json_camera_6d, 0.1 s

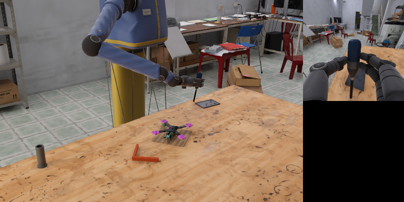R 307 -132 2184, 67 -3 74, 72 27 -64, 28, tips 0 -26 176, 15 25 178, -15 25 178. Base. Camera 893, 0 -93 -38
{"arm": {"position": [0.307, -0.132, 2.184], "rotation": [0.179, -0.962, -0.205, 0.717, 0.271, -0.643], "gripper": 0.028, "thumb": [0.000, -0.026, 0.176], "index": [0.015, 0.025, 0.178], "middle": [-0.015, 0.025, 0.178]}, "base": [0.000, 0.000, 0.000]}

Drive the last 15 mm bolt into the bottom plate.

{"arm": {"position": [0.310, -0.141, 2.210], "rotation": [0.057, -0.941, -0.333, 0.711, 0.272, -0.648], "gripper": 0.013, "thumb": [0.000, -0.003, 0.167], "index": [0.015, 0.006, 0.172], "middle": [-0.015, 0.006, 0.171]}, "base": [0.000, 0.000, 0.000]}
